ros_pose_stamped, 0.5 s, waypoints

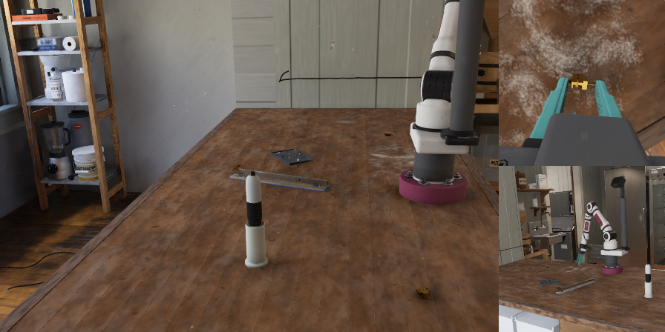R -27 -338 35, 28 -20 -94, -59 -80 -1, 34. Camera 206 1356 516, 20 -93 -31, -98 -20 -4
pose: {position: {x: -0.0265, y: -0.3383, z: 0.0353}, orientation: {x: 0.935, y: -0.308, z: 0.166, w: 0.052}}
gripper: {position: 0.0342}

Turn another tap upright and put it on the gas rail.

pose: {position: {x: 0.0898, y: -0.3457, z: 0.0552}, orientation: {x: 0.927, y: -0.281, z: 0.224, w: -0.111}}
gripper: {position: 0.0318}
